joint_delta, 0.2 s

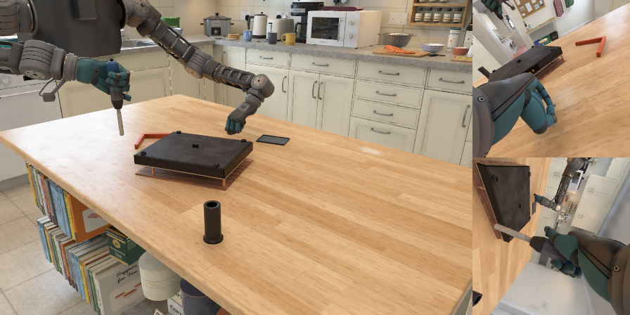R joints 69 67 -79 109 -47 17 49, 606 -175 307, 89 28 -36, -29 96 2, 0, tips 65 96 78, 21 32 75, 5 29 62, -11 30 64. L joints 24 41 -21 70 86 -93 -85, 470 345 26, -18 -7 -98, -1 100 -7, 0, tips 18 -41 105, 19 -54 107, 7 -45 63, -10 -43 56. Torso joints 363. Base. Camera 1432 -708 521, -62 69 -38, 75 67 -1

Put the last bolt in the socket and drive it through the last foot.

R530444458502480462574500t499499502i500501495m500503496r500503496 L473503538513536516571500t501495497i501505497m500500500r500500500 B500500500
